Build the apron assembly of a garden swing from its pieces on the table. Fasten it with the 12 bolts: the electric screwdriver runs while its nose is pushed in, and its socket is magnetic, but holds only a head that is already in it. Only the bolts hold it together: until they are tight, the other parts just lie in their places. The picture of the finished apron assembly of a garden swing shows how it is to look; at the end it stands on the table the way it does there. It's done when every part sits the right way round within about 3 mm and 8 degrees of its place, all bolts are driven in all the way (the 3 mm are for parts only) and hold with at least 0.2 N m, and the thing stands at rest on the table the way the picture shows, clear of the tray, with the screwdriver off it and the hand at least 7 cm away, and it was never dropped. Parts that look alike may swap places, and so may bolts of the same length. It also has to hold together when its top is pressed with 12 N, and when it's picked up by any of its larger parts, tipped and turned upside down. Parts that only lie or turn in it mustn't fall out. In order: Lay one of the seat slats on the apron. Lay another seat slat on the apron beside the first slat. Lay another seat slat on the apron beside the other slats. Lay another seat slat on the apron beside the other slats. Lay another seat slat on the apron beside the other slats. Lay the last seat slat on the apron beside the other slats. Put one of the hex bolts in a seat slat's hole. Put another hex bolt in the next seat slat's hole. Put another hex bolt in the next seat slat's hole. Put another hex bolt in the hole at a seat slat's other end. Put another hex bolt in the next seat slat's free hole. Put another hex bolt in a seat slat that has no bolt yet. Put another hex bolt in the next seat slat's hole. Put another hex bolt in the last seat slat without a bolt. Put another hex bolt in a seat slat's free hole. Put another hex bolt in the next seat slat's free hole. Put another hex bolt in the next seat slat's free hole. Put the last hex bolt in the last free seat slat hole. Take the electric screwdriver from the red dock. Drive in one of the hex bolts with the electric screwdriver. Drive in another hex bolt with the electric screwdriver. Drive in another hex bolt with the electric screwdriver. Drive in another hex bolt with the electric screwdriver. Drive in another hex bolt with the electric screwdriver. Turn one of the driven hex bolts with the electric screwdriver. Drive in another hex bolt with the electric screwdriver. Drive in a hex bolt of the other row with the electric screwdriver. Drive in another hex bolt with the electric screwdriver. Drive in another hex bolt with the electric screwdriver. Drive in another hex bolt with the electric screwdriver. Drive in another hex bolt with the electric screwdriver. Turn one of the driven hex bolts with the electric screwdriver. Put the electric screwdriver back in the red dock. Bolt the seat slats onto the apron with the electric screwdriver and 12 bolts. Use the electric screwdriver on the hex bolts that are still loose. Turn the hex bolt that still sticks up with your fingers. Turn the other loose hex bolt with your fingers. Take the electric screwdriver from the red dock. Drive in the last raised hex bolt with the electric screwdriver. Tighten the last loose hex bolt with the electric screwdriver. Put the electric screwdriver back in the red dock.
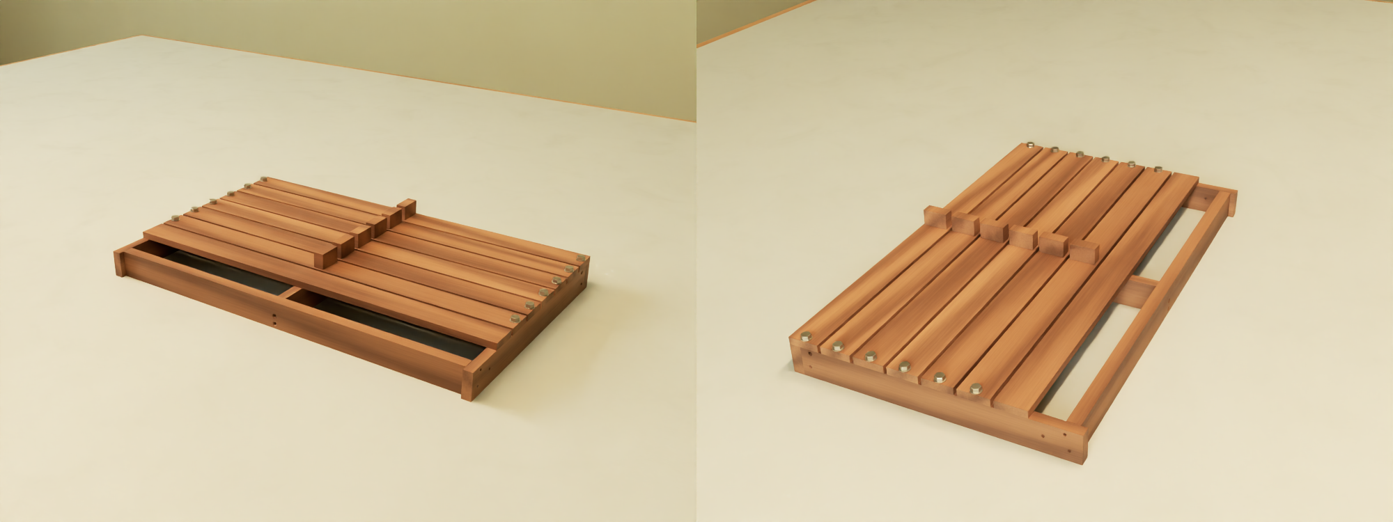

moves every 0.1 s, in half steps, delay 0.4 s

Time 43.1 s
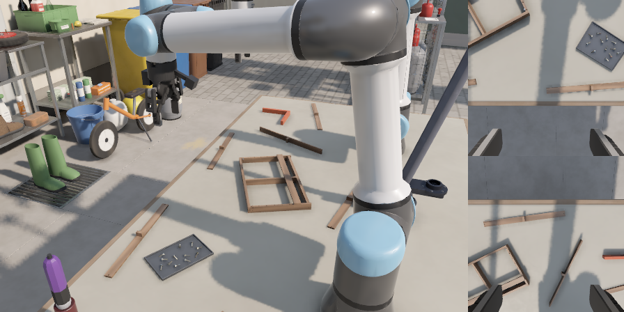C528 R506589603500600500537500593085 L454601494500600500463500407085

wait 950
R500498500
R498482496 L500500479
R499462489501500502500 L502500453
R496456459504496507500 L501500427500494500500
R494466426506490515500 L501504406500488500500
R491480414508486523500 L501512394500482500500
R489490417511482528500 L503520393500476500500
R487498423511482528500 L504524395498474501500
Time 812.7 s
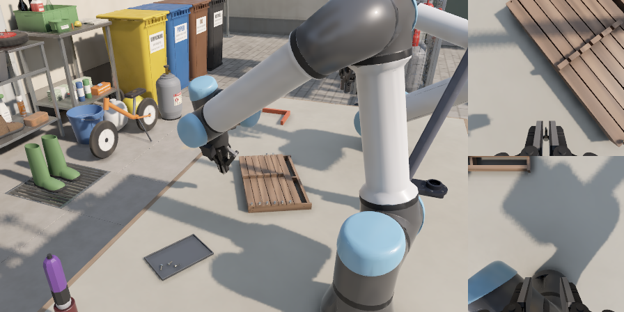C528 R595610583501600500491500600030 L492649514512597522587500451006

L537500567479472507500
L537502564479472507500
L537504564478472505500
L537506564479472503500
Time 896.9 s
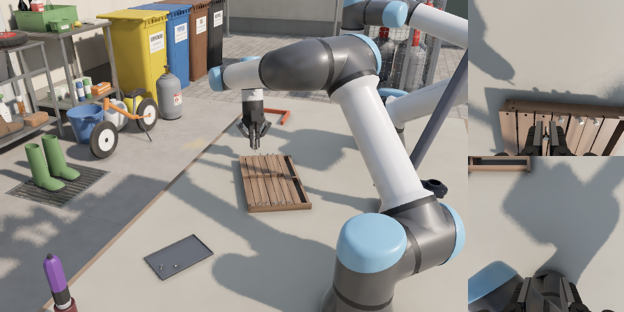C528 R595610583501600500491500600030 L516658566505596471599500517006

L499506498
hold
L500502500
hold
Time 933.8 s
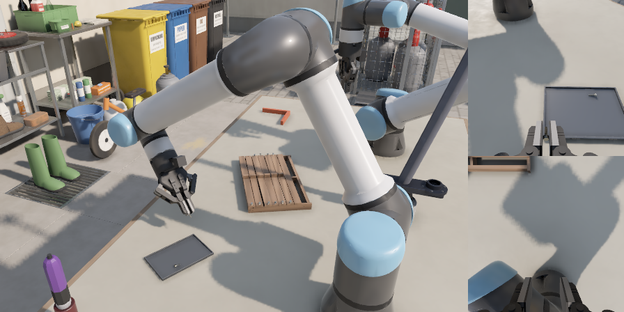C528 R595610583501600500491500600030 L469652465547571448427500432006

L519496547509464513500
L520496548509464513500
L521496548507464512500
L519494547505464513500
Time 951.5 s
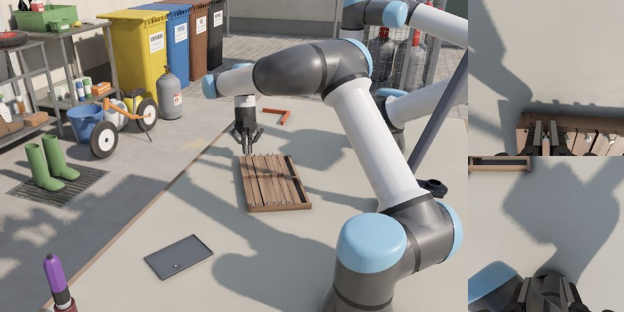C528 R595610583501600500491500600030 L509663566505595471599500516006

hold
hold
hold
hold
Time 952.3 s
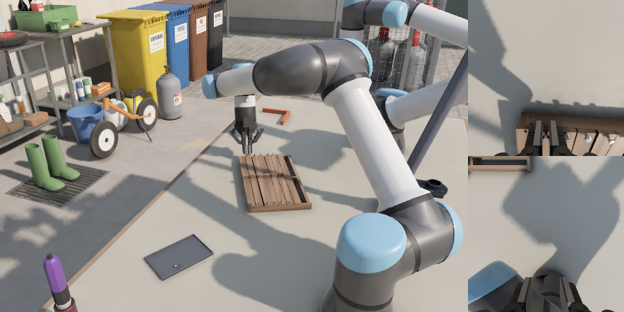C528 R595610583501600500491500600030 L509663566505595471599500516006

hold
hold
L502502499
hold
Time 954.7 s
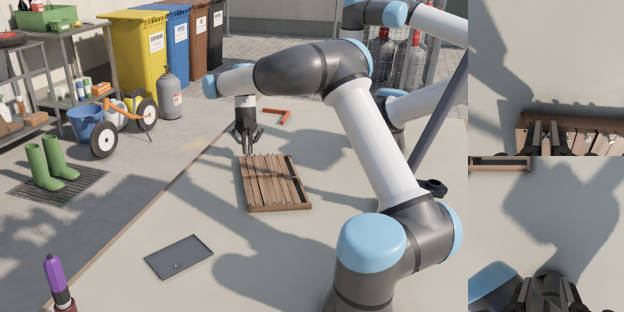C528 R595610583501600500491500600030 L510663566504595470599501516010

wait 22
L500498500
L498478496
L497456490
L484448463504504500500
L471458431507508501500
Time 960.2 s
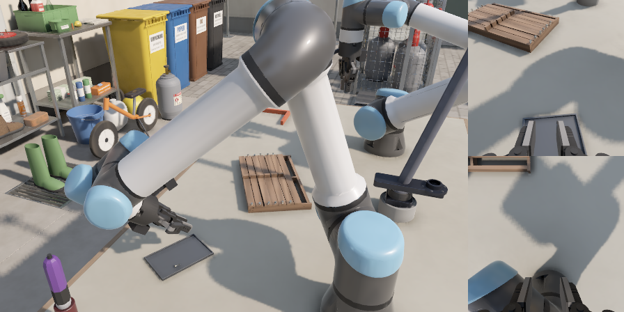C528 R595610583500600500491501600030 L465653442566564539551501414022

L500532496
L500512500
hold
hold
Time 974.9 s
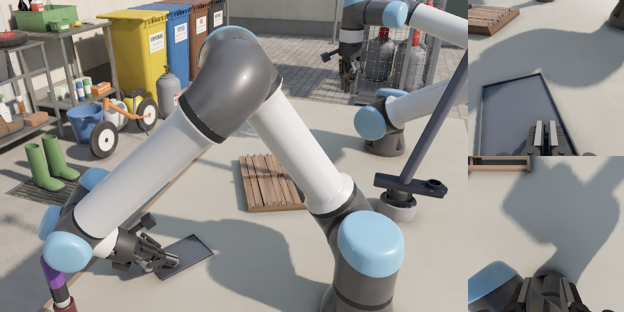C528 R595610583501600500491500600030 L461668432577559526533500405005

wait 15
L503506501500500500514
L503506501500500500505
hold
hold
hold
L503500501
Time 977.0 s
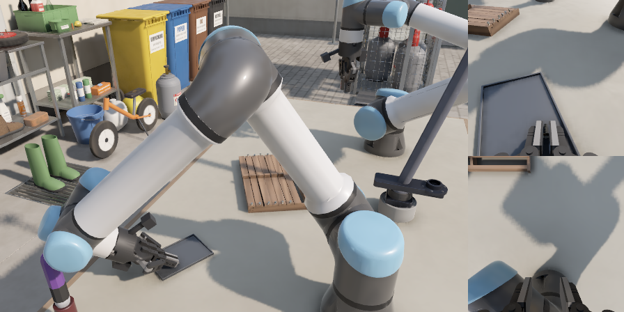C528 R595610583501600500491500600030 L461668432576559526532500405020

L503492501500498500511
L503482501
L500478500500500500500
L500484500
hold
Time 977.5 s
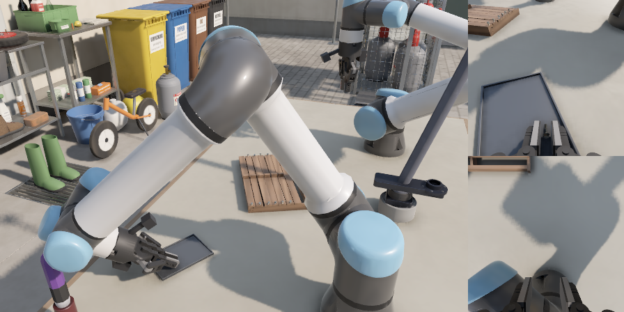C528 R595610583501600500491500600030 L461668432577559526532500405011

hold
hold
hold
hold
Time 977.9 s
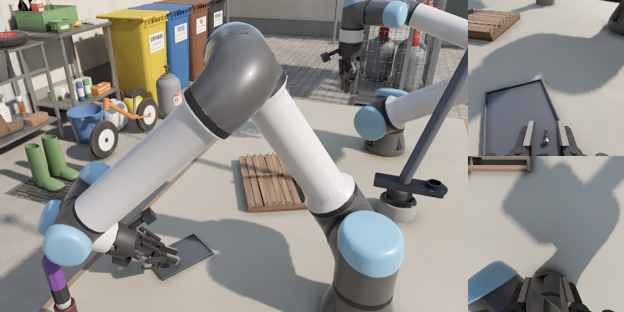C528 R595610583501600500491500600030 L461664432576559526533500405022

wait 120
L500500500500500500488
L500502500
L500506500500498500500
L500510500
L500510500500498500500
L500508500
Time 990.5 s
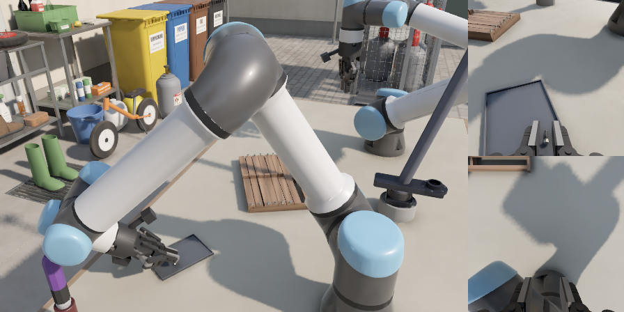C528 R595610583501600500491500600030 L461664432576559526533500405010

L500506500
hold
L500502500
L499502503
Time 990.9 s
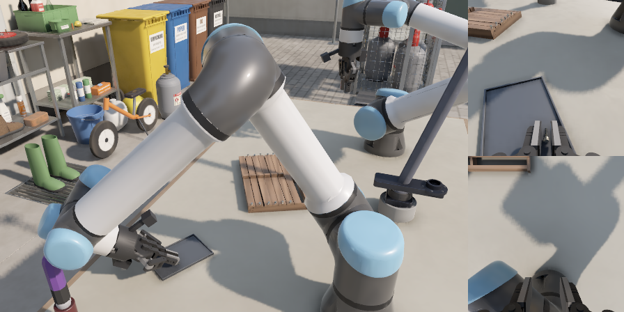C528 R595610583501600500491500600030 L461666432576559528534500406009

L499504503
hold
hold
hold
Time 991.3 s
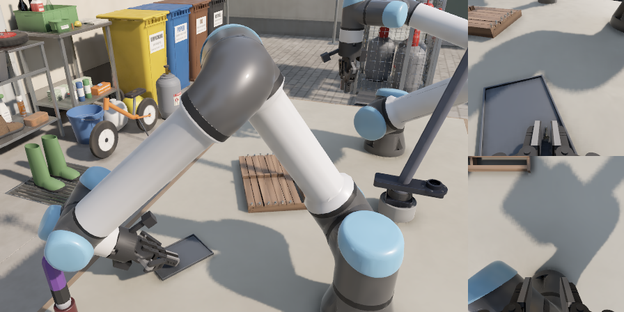C528 R595610583501600500491500600030 L461667432576559528534500406009

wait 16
L502504499
L502506499
L503508501
hold
hold
L504508500499500498490
hold
hold
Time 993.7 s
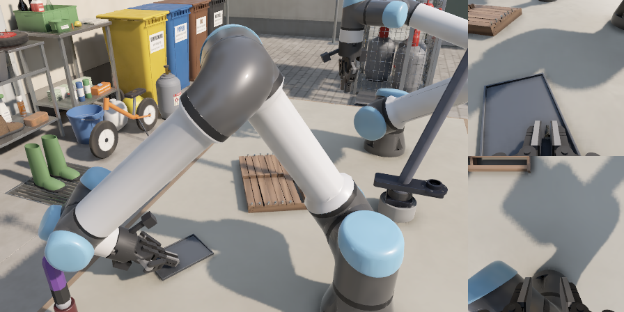C528 R595610583501600500491500600030 L461668432576559527534500406009

hold
hold
L504508500
hold
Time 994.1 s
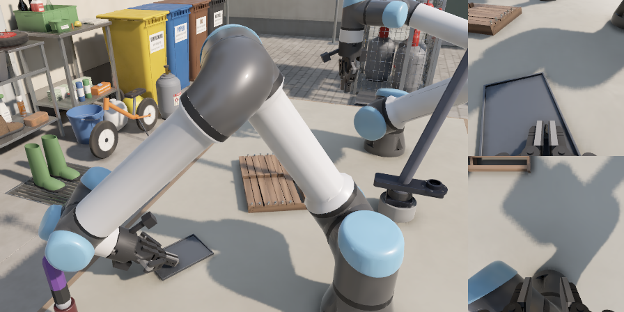C528 R595610583501600500491500600030 L461668432576560527534500406004

hold
hold
hold
L504510500
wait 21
L505510502501500497514
L505510502501500497505
hold
hold
L504506500
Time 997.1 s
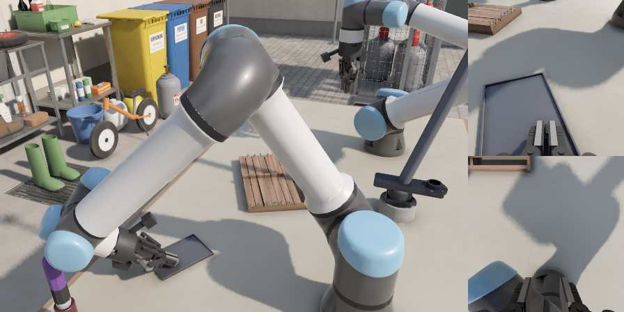C528 R595610583500600500491501600030 L461668432576559527534500406017

L505500502
L504490500501498497511
L504482500
L500478500
L500488500
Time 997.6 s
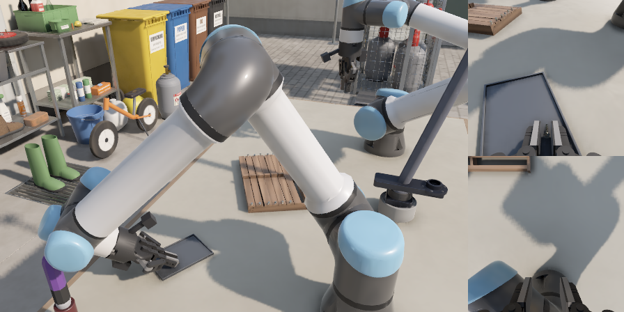C528 R595610583501600500491500600030 L461668432576559527534500406011

hold
hold
hold
hold
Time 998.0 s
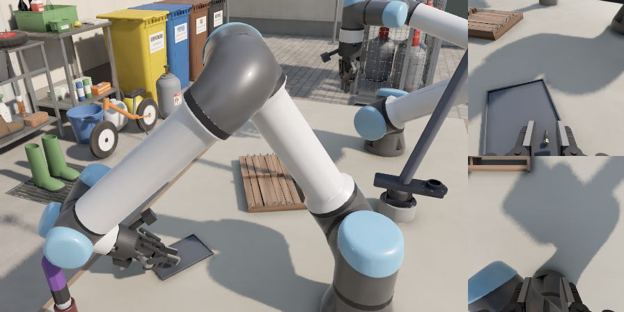C528 R595610583501600500491500600030 L461664432576559528535500406022

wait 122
L500502500497502504489
L500508500498504508500
L501512502497506511500
L501512502497504511500
L500508500498502508500
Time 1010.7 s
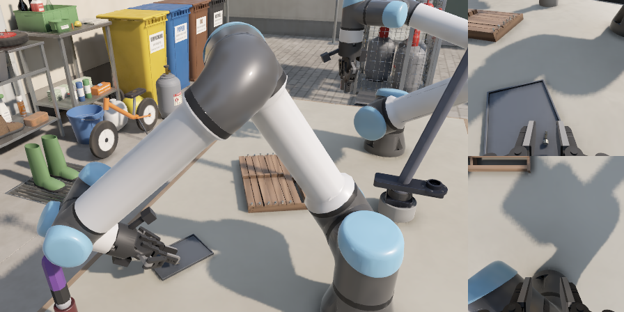C528 R595610583501600500491500600030 L461664432576559527534500406021

L500506500
L500504500
hold
hold
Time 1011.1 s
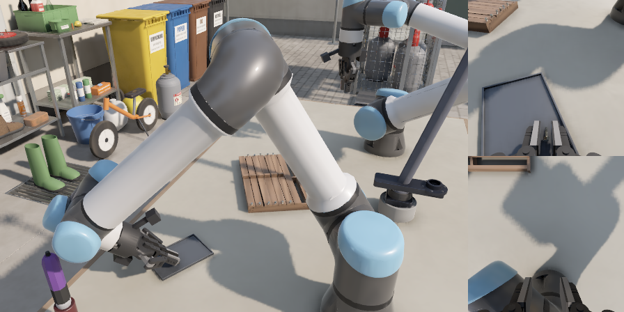C528 R595610583501600500491500600030 L461667432572565524532500405011

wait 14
L500502500
hold
L500502500
L500502500
hold
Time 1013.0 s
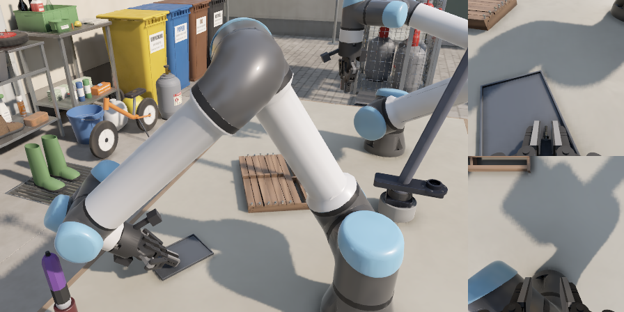C528 R595610583501600500491500600030 L461667432572565524531500405011

L500502500
L500502500
L500504500
hold
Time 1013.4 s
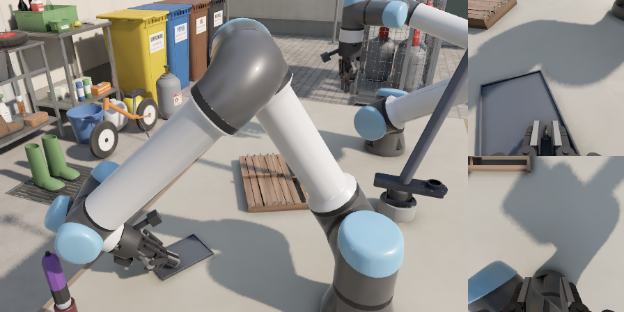C528 R595610583501600500491500600030 L461668432572565524531500405011

L500500500
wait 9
L500498500
hold
L500500500500500500489
L500500500
hold
hold
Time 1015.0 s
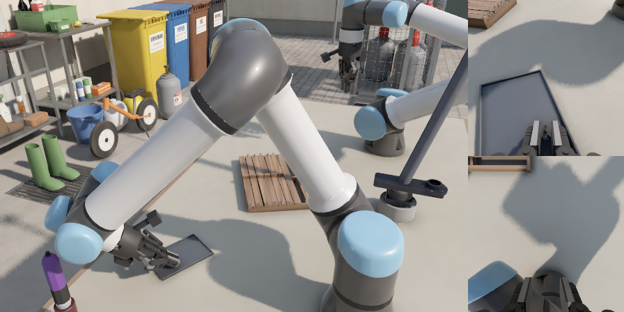C528 R595610583501600500491500600030 L461668432572565524531500405011

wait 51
L500498500
L501480502
L503458505
L510448531498496505500
L519452560498490508500
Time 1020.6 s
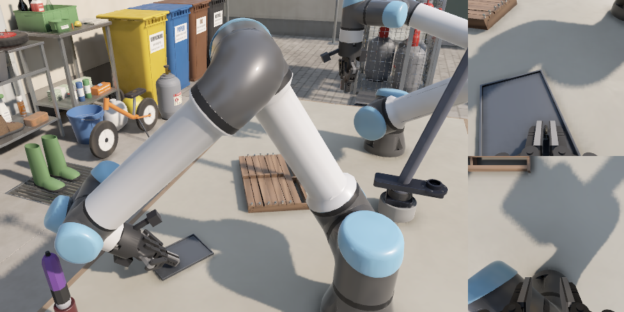C528 R595610583501600500491500600030 L461668432572565524531500405005

L524460578494484515500
L525470582491478521500
L522478582490476524500
L522486582488474525500
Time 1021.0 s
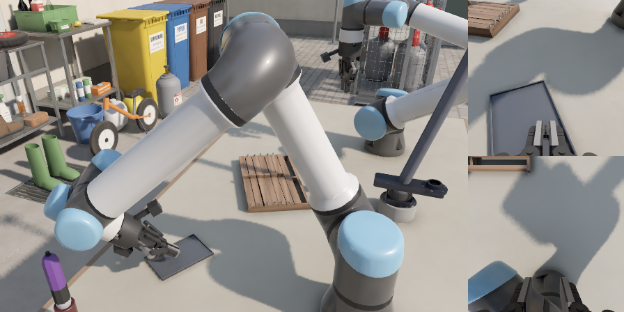C528 R595610583501600500491500600030 L463659437570567525534500406005

L522490582487472523500
L524490585486472524500
L524490585486474524500
L525490582485474522500
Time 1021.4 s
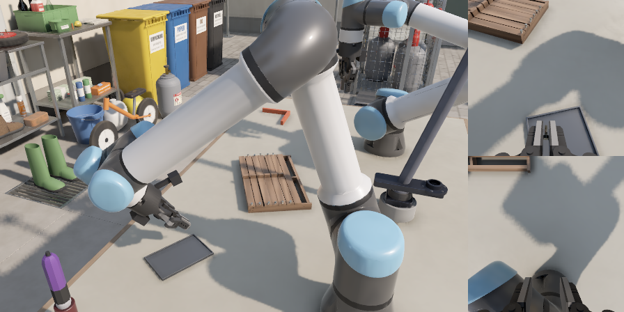C528 R595610583501600500491500600030 L468653454555578529547499412005

L525492580484474520500
L528492580482474521500
L528492580482474521500
L526494581481474520500
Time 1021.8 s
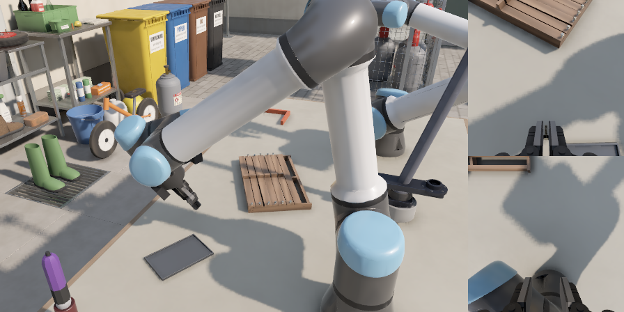C528 R595610583501600500491500600030 L473651473536589528563499423005

L525496582479474516500
L523496583479474516500
L525498582479474516500
L526500581478474514500
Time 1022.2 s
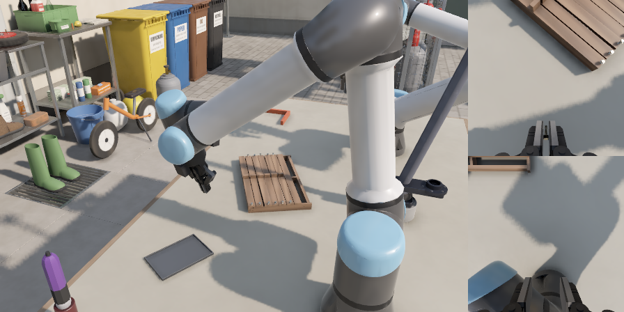C528 R595610583501600500491500600030 L479649490517596520577499436005

L526498581476476511500
L524494581476476511500
L524494581475474509500
L524498581477474508500
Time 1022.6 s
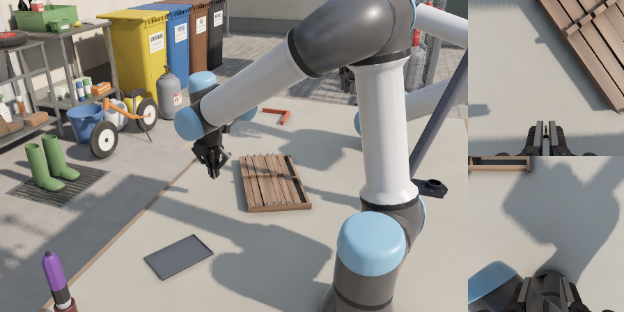C528 R595610583501600500491500600030 L485649508504600505588499453005

L525502580476476506500
L527502579473476505500
L530502579472474504500
L530504579474476503500
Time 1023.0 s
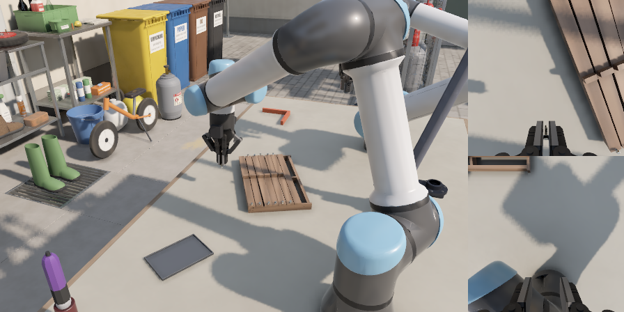C528 R595610583501600500491500600030 L490648526497599487596499471005

L530506584475476500500
L531510590475476500500
L529520587478480498500
L526532577485486497500
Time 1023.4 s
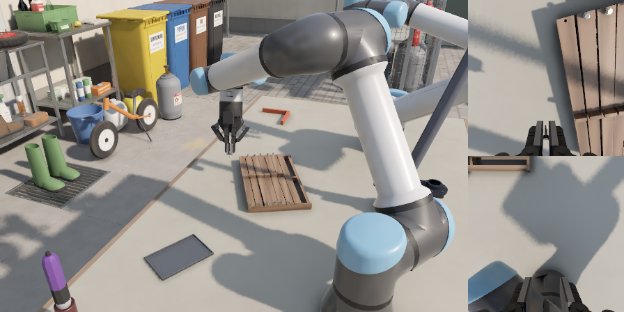C528 R595610583501600500491500600030 L496648543497594467599500490005

L516542550492492498500
L507544521497496499500
L500532504
hold
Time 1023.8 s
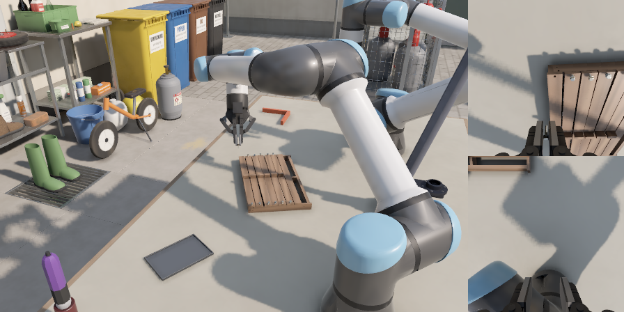C528 R595610583501600500491500600030 L503651562503588452600500506005

L498500501
L500498500500500500500
L500500500
hold
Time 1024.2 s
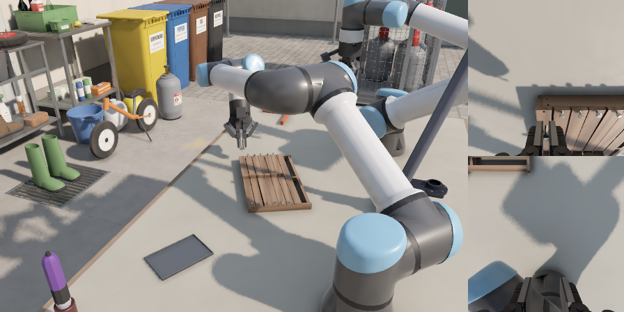C528 R595610583501600500492500600030 L504658566505586450600500508005

hold
hold
hold
hold
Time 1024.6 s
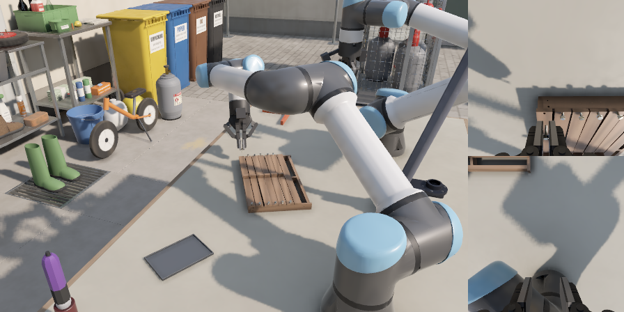C528 R595610583501600500491500600030 L504658566505586450600500508005

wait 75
L500502500
L499508498
L497512499
L497514499
L499512498
L500508500
L500504500
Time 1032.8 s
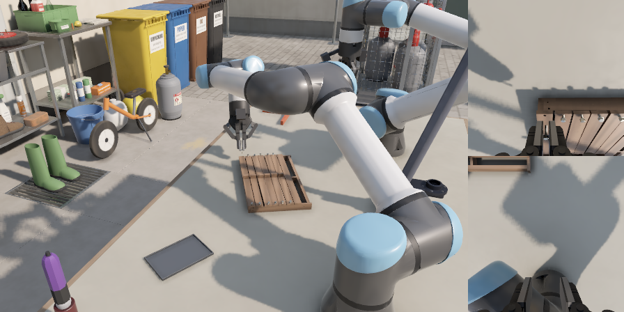C528 R595610583501600500491500600030 L504659566505586450600500508005

L500502500
hold
hold
hold
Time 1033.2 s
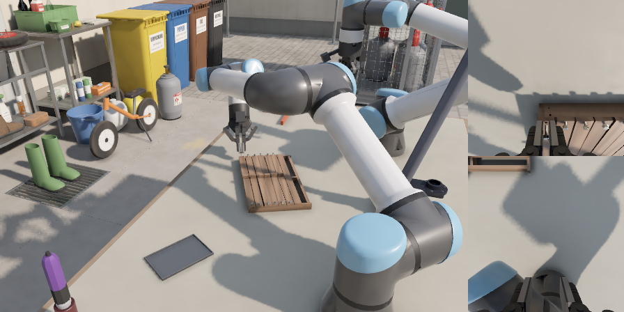C528 R595610583501600500491500600030 L504661566505586450600499508005

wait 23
L498500501
L498504501
L498508501
L500510500
L503506501
L503506501
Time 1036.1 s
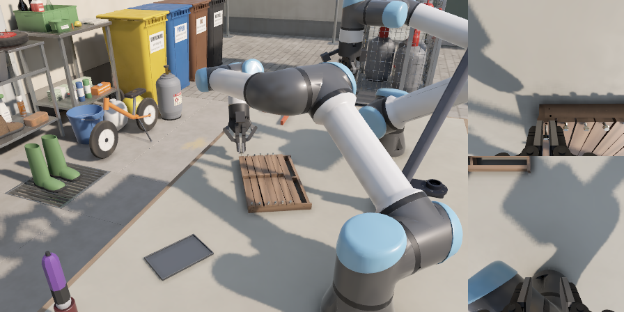C528 R595610583501600500491500600030 L504662566505586450600500508005

L503506501
L500506500
hold
hold
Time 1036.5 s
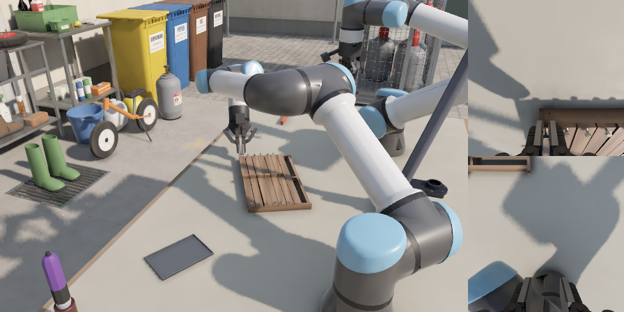C528 R595610583501600500491500600030 L504663566505586450600500508005

hold
hold
hold
hold
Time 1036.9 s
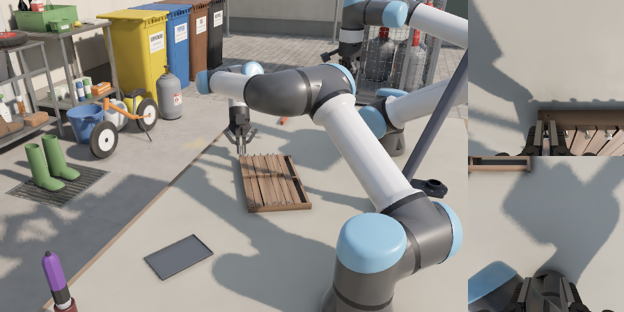C528 R595610583501600500491500600030 L504664566505586449600499508005

hold
hold
hold
hold
